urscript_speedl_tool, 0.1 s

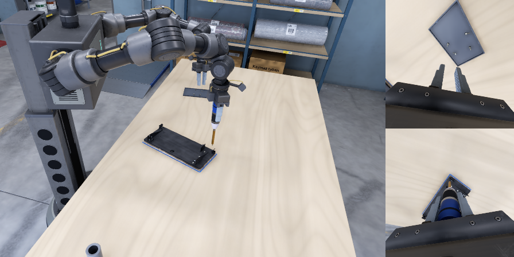R 131 608 932, 0 100 0, 25 0 -97, 35. L 93 726 1448, 2 98 -21, 82 10 56, 25. Base. Camera 1575, 3 59 81, 100 -6 0

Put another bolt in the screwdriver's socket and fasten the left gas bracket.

speedl(in_tool([0.000, 0.000, 0.000, 0.00, 0.00, 0.00]), a=5) # right
rq_move(196) # right
speedl(in_tool([0.045, 0.113, -0.001, -0.29, 0.25, -1.36]), a=5) # left
rq_move(197) # left
set_base([0.000, 0.000, 0.00])
